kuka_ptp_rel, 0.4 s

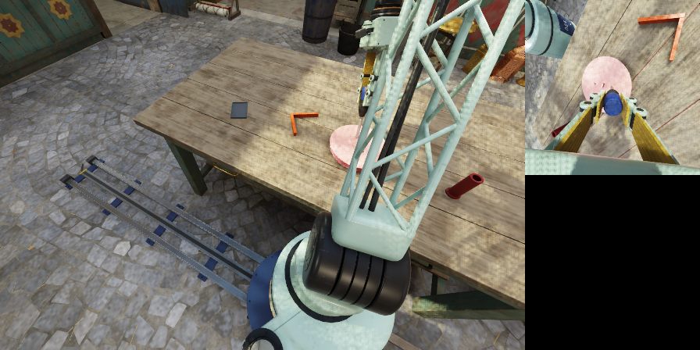R joints 48 35 100 -8 69 75, 421 -510 179, -37 21 -91, 79 -44 -42, 36. Torso joints 6. Base. Camera 41 174 664, 48 -29 -83, -51 -86 0

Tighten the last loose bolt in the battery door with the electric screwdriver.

PTP_REL {A1 -0.04, A2 -0.31, A3 -0.38, A4 -0.08, A5 1.35, A6 0.06}
GRIP(14.8)
